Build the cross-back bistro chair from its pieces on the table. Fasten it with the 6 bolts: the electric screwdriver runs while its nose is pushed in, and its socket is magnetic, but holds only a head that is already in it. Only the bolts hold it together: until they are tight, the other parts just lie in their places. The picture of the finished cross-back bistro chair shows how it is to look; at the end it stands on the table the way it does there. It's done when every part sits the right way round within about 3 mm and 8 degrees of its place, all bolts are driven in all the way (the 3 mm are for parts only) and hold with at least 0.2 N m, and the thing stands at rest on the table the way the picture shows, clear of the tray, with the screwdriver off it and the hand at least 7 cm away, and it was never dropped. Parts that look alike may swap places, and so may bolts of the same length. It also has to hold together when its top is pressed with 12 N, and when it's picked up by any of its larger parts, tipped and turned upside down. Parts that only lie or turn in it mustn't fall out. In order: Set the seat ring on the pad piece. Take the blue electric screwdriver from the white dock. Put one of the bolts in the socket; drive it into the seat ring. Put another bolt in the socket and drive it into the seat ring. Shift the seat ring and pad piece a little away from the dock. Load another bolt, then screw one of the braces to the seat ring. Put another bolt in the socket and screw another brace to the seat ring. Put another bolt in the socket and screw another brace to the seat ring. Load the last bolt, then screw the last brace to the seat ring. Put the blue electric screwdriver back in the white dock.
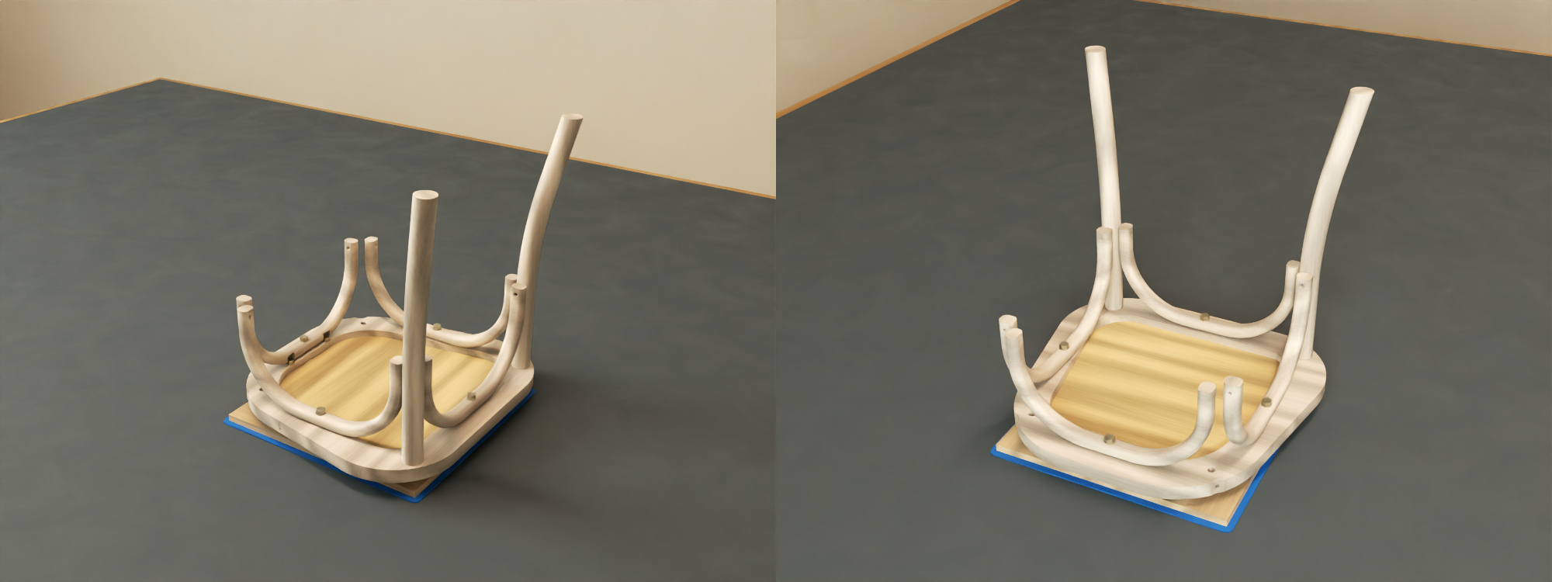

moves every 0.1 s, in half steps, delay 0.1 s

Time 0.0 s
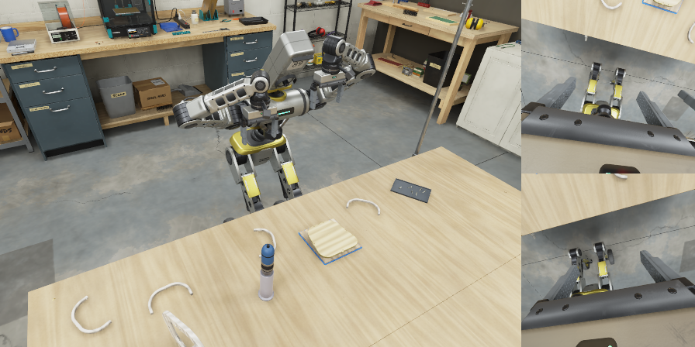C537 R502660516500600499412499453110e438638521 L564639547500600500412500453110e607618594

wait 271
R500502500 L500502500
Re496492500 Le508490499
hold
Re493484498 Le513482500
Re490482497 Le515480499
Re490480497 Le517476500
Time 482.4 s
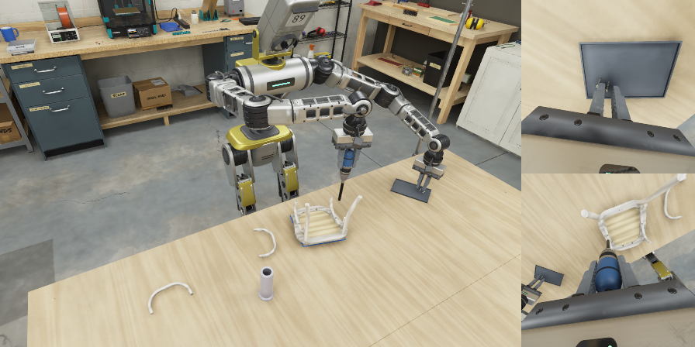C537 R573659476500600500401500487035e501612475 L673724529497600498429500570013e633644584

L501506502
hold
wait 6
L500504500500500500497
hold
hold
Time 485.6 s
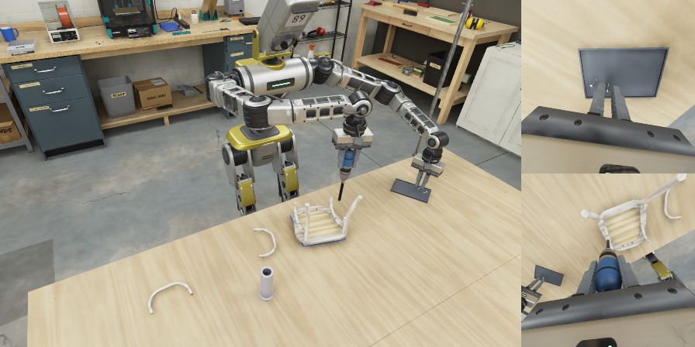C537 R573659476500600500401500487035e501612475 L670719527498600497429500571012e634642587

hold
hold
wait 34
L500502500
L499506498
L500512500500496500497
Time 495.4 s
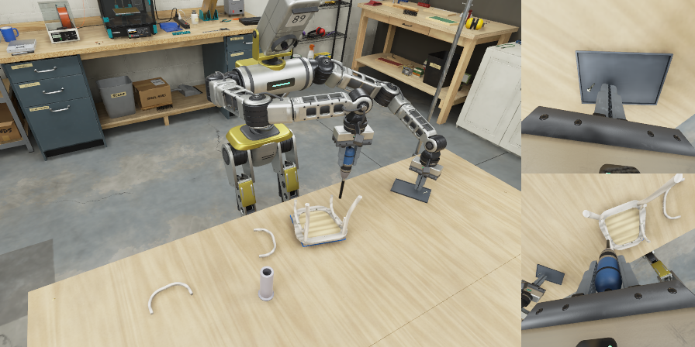C537 R573656477501600500401501486035e500610475 L668722527497600497426500567002e634643587

R477492572490488461500 L422464478511454517500
R478506578488486455500 L424476479512446521500
R478512580487486454500 L429484481515442522500e500498483
R480514578486486456500 L432484482516440522500
R485524569487488464500e471522491 L435486485520440520500
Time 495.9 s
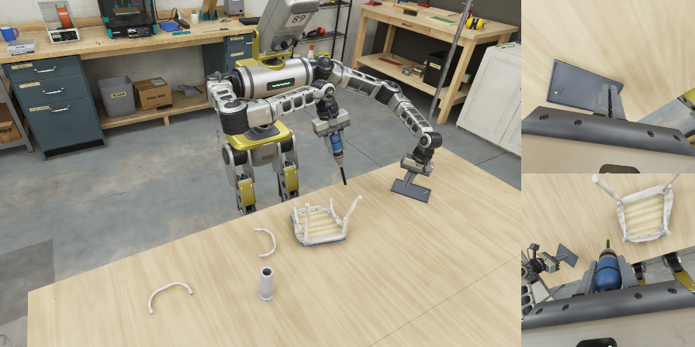C537 R567655495537592492410534474035e483614468 L649714521482598502406482528002e634642585

R493532556490492474500 L438490487522442520500
R502530533497496486500 L442490487524444519500
R506522511 L442490487528444518500
R504510500 L441486485530444517500
L441486483531444516500
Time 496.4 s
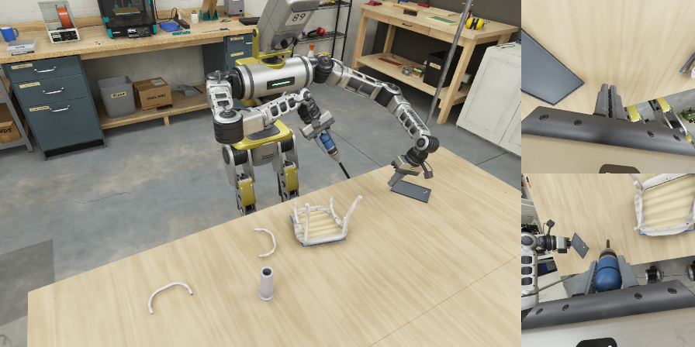C537 R566662507556582489420550466035e480620467 L632710517462592507411465471002e633643580

L439486484533446515500
L438486487535448515500
L435484485537450514500
L432480484539450513500
L428480484542452515500
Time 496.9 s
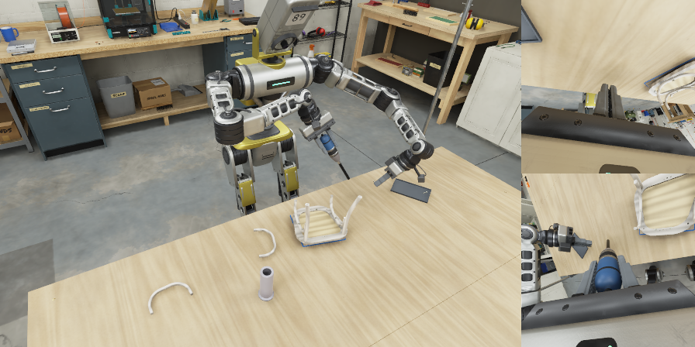C537 R566663507556582489420550466035e480620467 L616707513445582512443472423002e631645575

L424482483541454513500
L415480478536464510500e494508479
Re500496500 L417478477526474507500
L439484480514486503500
L464494488
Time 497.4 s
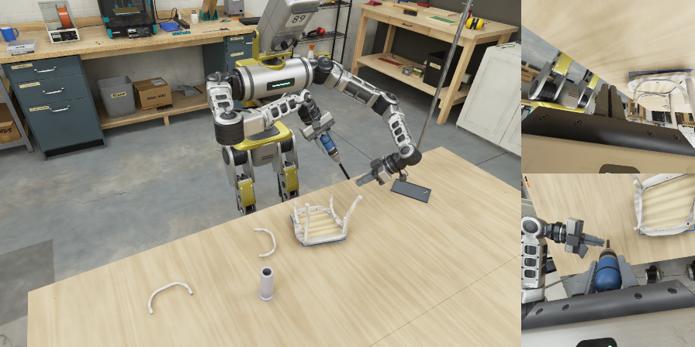C537 R566663507556582489420550466035e480620467 L595701507432571515477498403002e629647570

hold
R500498500499500498500 L497500499
R500496500
hold
hold
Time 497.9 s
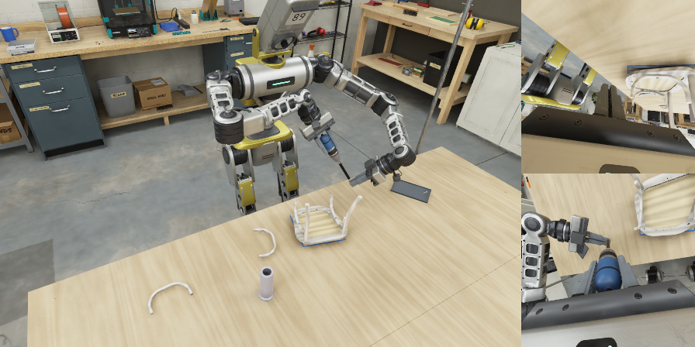C537 R566662507556582489420550466035e480620467 L590700505431571515479500402002e628647568

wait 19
L499498498
L500494494
L500488487
L498484484
L496486489
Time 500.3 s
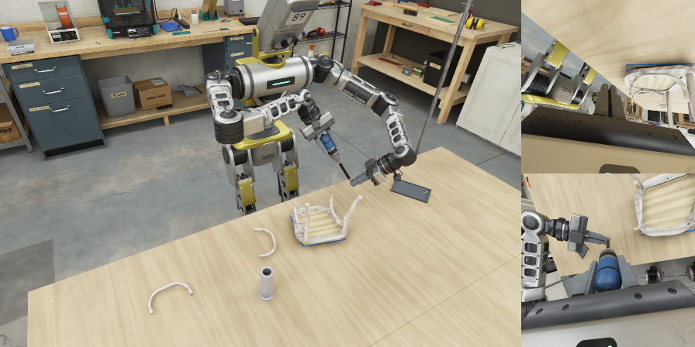C537 R566662507556582489420550466035e480620467 L590699504431571515479500402002e628647567

L496490495
L498494501
hold
hold
hold
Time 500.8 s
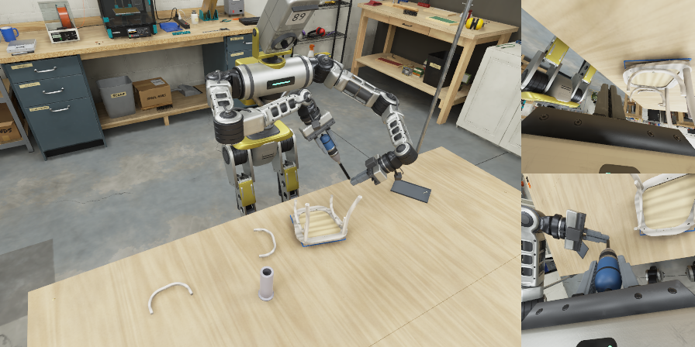C537 R566662507556582489420550466035e480620467 L589697503431571515479500402002e628646566

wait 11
L497498499
L497496497
L497494499
hold
R500498500496494501500 L500496500501500504500
R500498500490486502500 L497498499503500508500
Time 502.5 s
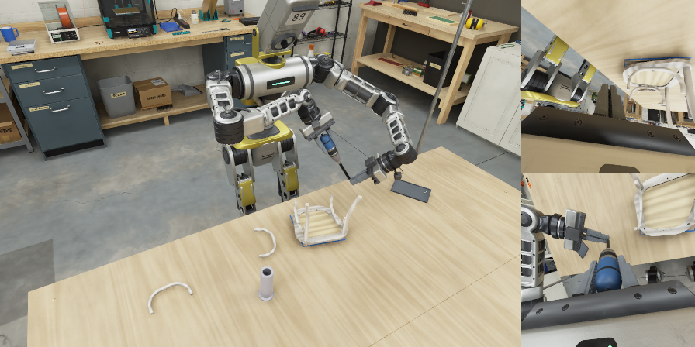C537 R566662507556582489420550466035e480620467 L589696502431571515479500402002e628646566

R502500499478470504500 L496498500502500512500
R503500501465448509500 L494496500504500516500
R501500502457436511500 L494494500504500518500
R501500502455434510500e505464502 L494494500504500518500
R499500503465448509500 L496496500502500512500e493506494
